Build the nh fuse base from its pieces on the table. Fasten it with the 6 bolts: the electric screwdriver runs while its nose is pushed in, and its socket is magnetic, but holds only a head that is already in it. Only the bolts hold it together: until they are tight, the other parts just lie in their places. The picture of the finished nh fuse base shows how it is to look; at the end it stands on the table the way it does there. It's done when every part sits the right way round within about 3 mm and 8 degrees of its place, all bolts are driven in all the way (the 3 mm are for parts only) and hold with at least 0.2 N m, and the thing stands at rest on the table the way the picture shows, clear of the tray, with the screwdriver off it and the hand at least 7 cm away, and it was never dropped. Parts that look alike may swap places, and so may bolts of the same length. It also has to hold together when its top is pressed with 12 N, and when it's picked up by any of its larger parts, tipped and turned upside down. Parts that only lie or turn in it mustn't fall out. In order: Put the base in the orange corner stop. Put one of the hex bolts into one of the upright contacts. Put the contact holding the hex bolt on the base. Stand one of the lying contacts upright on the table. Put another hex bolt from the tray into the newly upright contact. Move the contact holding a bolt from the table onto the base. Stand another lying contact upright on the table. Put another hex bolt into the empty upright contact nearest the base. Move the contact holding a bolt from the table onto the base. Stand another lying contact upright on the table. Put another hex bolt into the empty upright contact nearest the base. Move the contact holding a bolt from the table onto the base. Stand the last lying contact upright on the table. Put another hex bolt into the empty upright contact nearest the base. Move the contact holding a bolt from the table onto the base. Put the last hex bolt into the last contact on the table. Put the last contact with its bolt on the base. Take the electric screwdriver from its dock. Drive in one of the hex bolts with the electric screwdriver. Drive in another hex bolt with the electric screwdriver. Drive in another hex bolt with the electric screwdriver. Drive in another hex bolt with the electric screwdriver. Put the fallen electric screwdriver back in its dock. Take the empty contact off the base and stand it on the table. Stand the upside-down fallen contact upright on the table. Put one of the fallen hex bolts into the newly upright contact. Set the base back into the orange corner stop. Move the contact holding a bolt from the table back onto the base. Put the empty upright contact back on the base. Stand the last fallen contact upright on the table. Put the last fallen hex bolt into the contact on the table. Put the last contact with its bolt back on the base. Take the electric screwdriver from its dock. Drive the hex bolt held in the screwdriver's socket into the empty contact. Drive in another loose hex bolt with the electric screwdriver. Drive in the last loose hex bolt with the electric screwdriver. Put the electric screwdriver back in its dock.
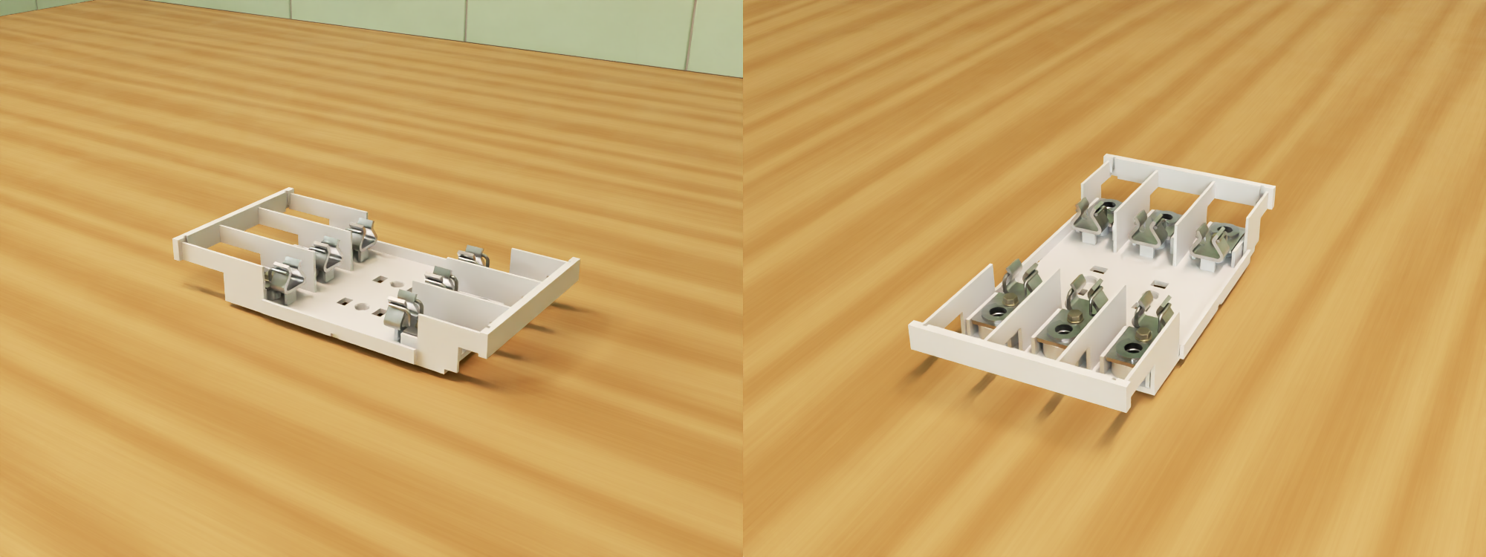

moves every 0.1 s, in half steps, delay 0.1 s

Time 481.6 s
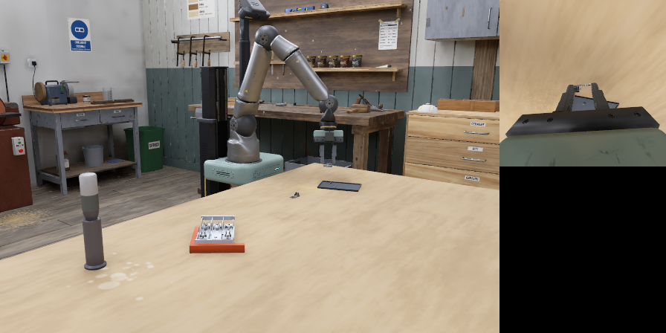C513 R577593679500598480600500502033e518470712

R458502418486466499500
R456502416486464497500
R456502414486464497500
R456502414488464497500
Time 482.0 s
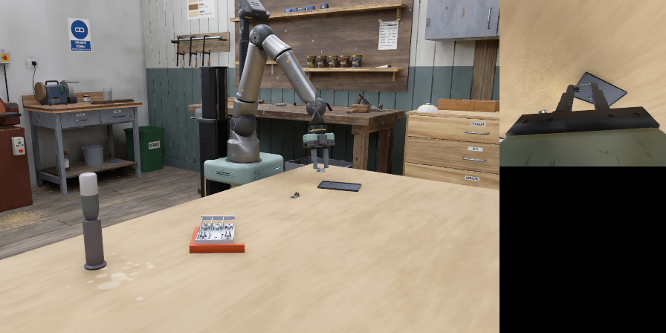C513 R567593660508596472596500529033e512470710

R456504416488464495500
R458504414488466493500
R458504416488466493500
R458504416490464492500
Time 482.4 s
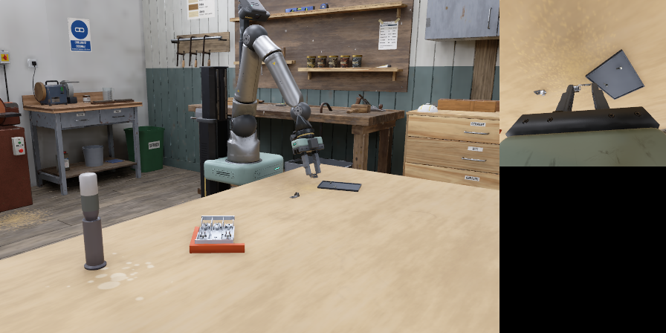C513 R558594641521592467584500554033e506471703

R458504416490464492500
R458504414490466492500
R460506418490466492500
R458506418492468490500e377564432
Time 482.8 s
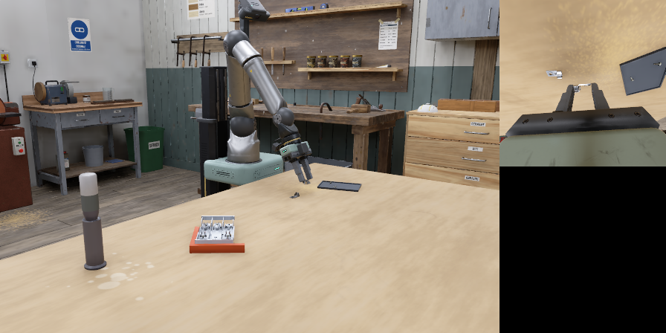C513 R549595623535588468566500575033e488477688

R456502418493468488500
R456502420493466488500
R458504420493466488500
R458504420493466488500
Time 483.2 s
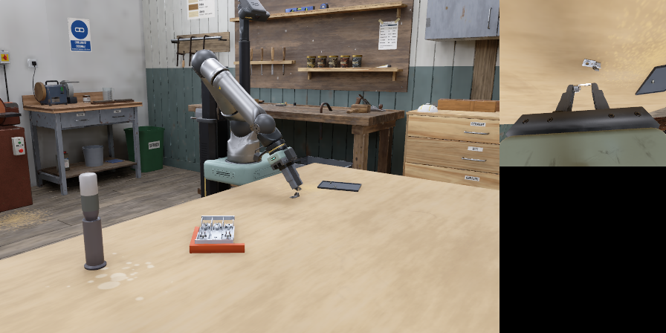C513 R539596604550583475545500589033e459495673

R456506420493466488500
R461508430495470488500
R471512443498474490500
R482514463498482494500
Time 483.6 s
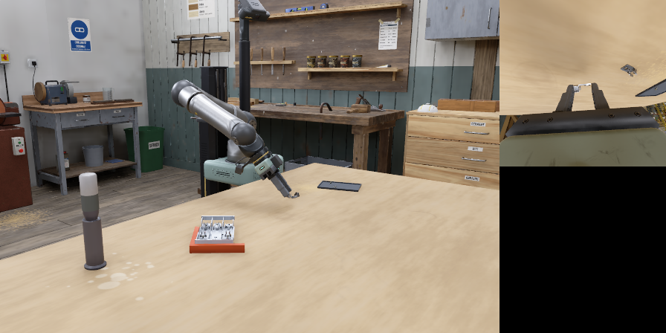C513 R530597588562577486522500598033e440522664

R493520480
R500522492
R502518498500500500500
R502512500
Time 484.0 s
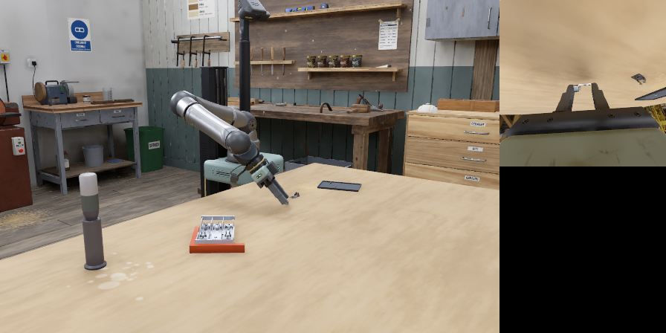C513 R529602584564576490516500599033e440533660

R502508500
hold
hold
R500500502
hold
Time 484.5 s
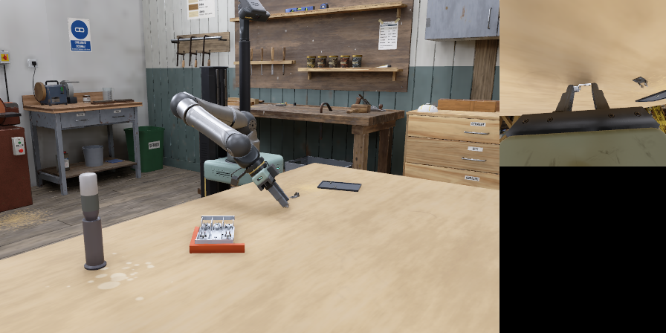C513 R529603584564576489516500599033e440533659

R500500500
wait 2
R500502500
R500506500
R500508500
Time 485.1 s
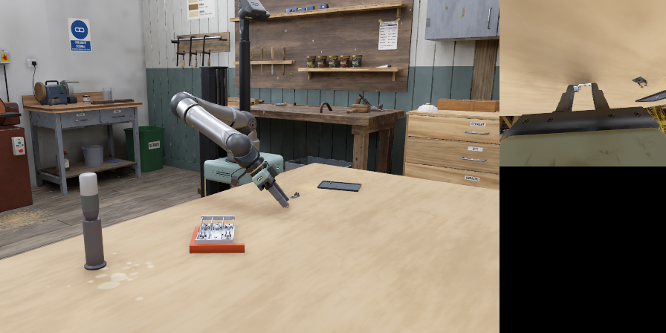C513 R529603584564576489516500599033e440533659

hold
R500502500
R500502500
hold
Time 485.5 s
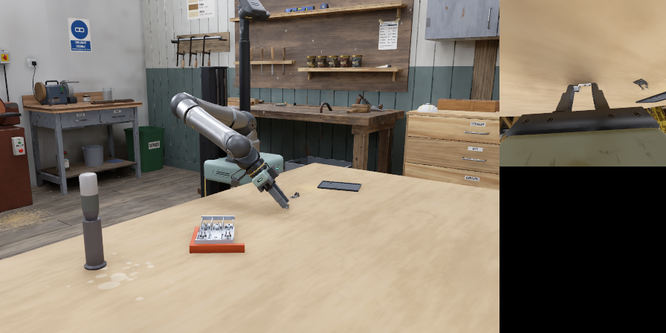C513 R529604584564576489516500599033e440534659

hold
hold
hold
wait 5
R500500500500500500514
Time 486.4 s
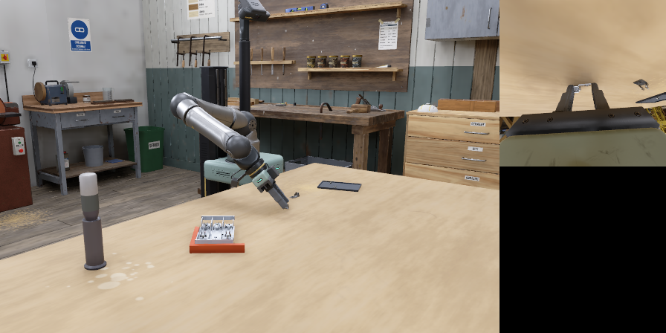C513 R529604584564576489516500599033e440534659

R500500500500500500509
hold
hold
hold
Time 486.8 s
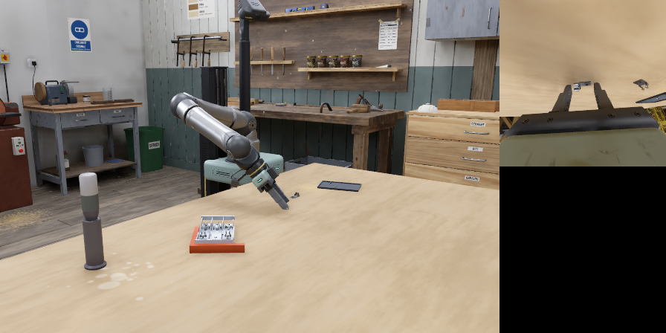C513 R529604584564576489516500599042e440534659

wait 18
R500496500
R500472502
R502450506500498502497
R515442519503492514500
R528452537503484528497
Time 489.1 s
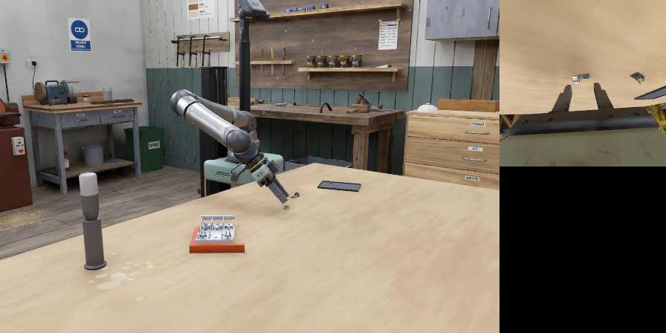C513 R529598585564576490515501599039e440530660

R539474556504478538500
R543494566502474544497e580432494
R547500566500472546500
R547498566498472548497
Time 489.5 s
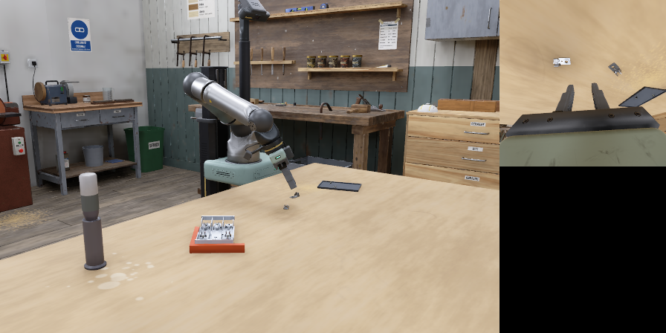C513 R537592596542591500499501600033e454514660

R543500566496474548500
R541504566492474546497
R541504564490474545500e590464506
R543500564488474543497
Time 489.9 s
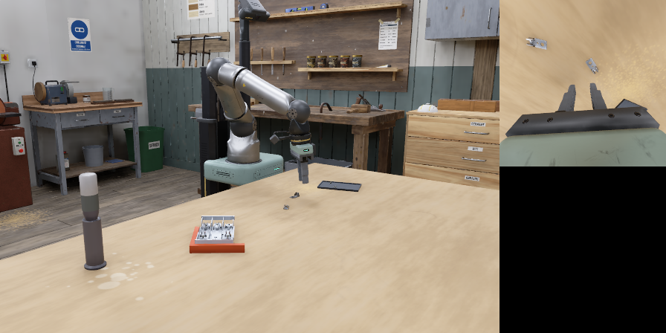C513 R547593611506600501478500598027e476501661

R543500562486474543500
R543500564484474543497
R541498564482474541500
R541496562480474539497e593496518
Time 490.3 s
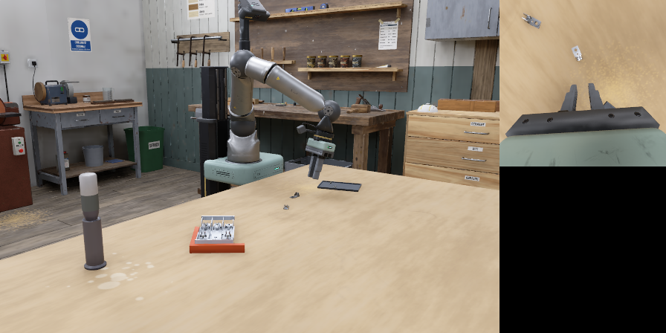C513 R556593625475596488459500591021e497495664

R543500564480474539500
R545502566478476539497
R545500566474476537500
R543500566472474535500e597524528
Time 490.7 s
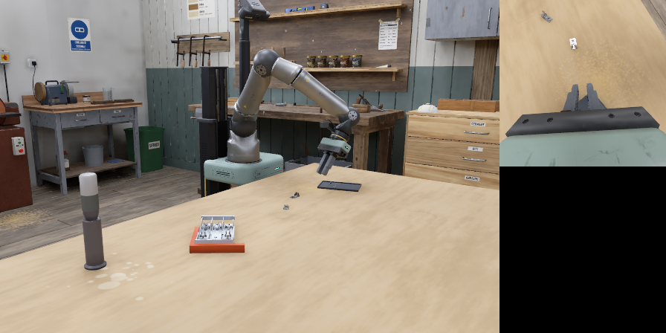C513 R566593640452581466442500581015e519495669

R541502566472474533500
R539504562471476529500
R532512549477480523500
R519522529485488515503e559528525
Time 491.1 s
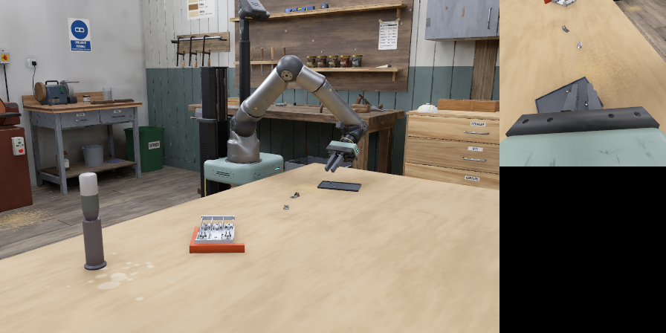C513 R575593654444557440427500568015e540501676

R509526512492494508500
R502522504498498502497e523510511
R498516500
R500508500500500500500
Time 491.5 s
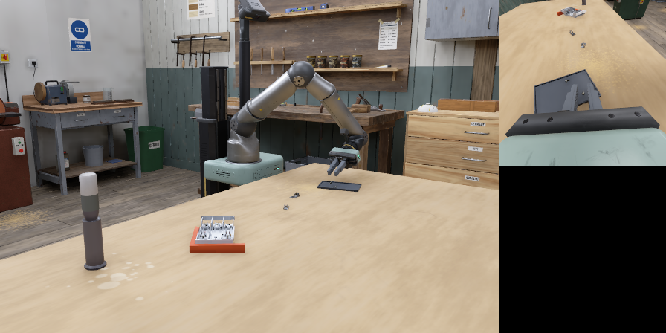C513 R578598658444548432423499564013e550505680

R500506498
R500504500
hold
hold
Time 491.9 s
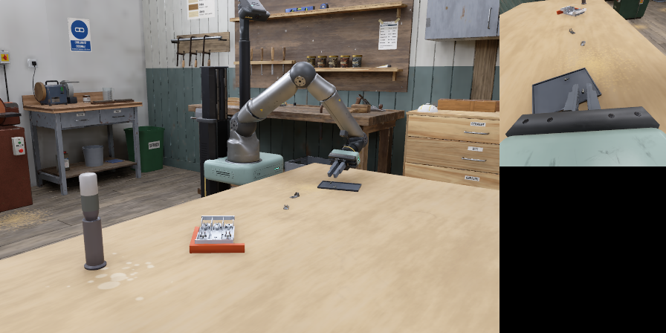C513 R578599658444548432423499564013e551506680

hold
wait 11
R498504498
R496516494
R494524490
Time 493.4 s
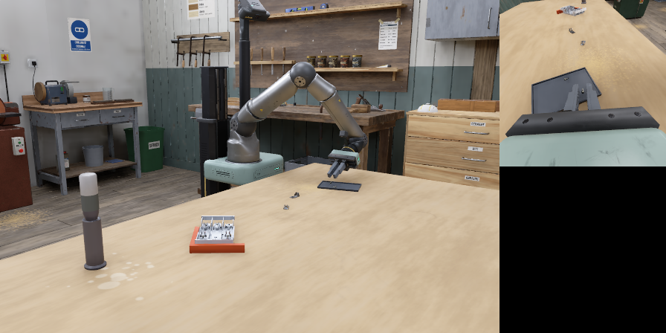C513 R577600658444548432423499564013e551506680

R496518492
R496510496
R498508498
R498508498
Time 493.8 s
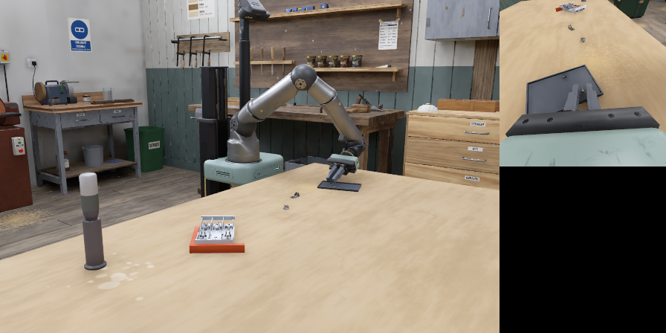C513 R576604656444548432423499564013e551509679

hold
R500504498
hold
R500504498
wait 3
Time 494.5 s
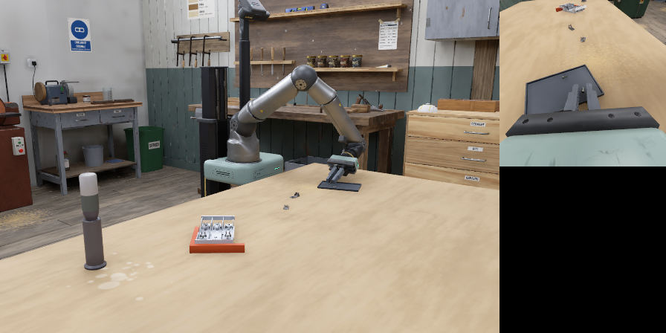C513 R576604656444547432423500564013e552509679

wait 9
R500506500502500498497
hold
hold
R500506500500498500497
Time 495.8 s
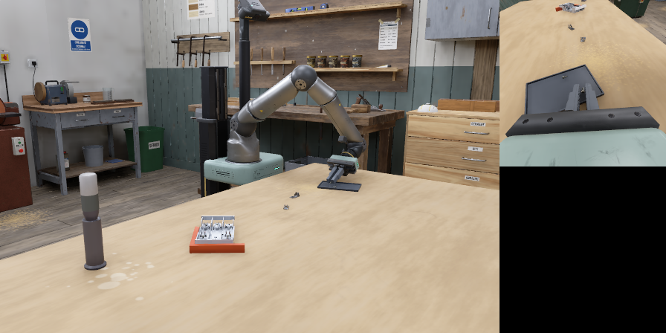C513 R576604656444547432423500564010e552509679

hold
R500506500502500500497
hold
hold
